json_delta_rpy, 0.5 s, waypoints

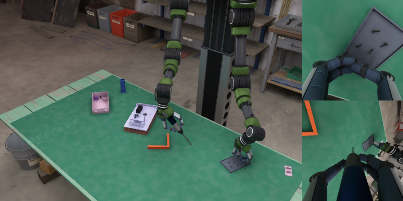R 596 190 200, -26 56 -78, -62 53 58, 26, tips 0 -22 144, 12 22 146, -12 21 146. L 401 519 24, -11 13 -99, 11 -98 -14, 0, tips 0 4 129, 12 -4 131, -12 -4 131. Base. Camera 1633 964 1231, -61 -57 -55, -68 73 -1

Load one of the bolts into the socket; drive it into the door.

{"right": {"position": {"x": 5.1, "y": 44.6, "z": 31.1}, "rotation": {"roll": 0.2, "pitch": -0.1, "yaw": -0.8}, "grip": 0.09, "thumb": {"thumb_x": 0.0, "thumb_y": 19.1, "thumb_z": -7.0}, "index": {"index_x": 0.0, "index_y": -16.0, "index_z": -6.0}, "middle": {"middle_x": 0.0, "middle_y": -14.9, "middle_z": -5.0}}, "left": {"position": {"x": 35.0, "y": -45.4, "z": 36.6}, "rotation": {"roll": -11.9, "pitch": -10.1, "yaw": 1.6}, "thumb": {"thumb_x": 0.0, "thumb_y": 0.9, "thumb_z": 0.9}, "index": {"index_x": 0.0, "index_y": 0.5, "index_z": -0.5}, "middle": {"middle_x": 0.0, "middle_y": 0.3, "middle_z": -0.5}}, "base": {"forward": 0.1, "left": -0.1, "turn_left": 0.0}}
